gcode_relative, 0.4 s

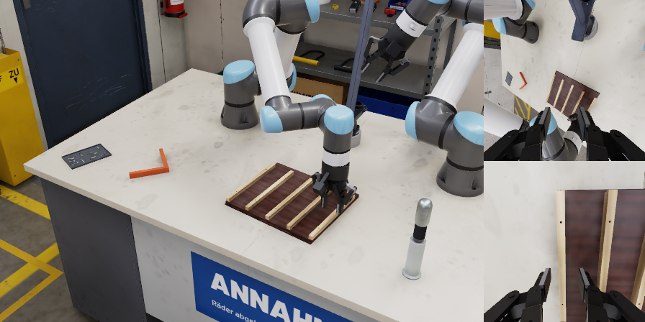R 446 145 63, 0 0 -100, -11 -99 0, 41. L 209 143 386, 13 -48 -87, -23 84 -50, 42. Camera 1658 631 1026, -71 -46 -54, -54 84 -2

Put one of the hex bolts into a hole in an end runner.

T1 G91 G1 X7.8 Y-65.0 Z21.5 A1.5 B0.2 C-12.8 S13.6
T2 G91 G1 X0.0 Y0.1 Z0.0
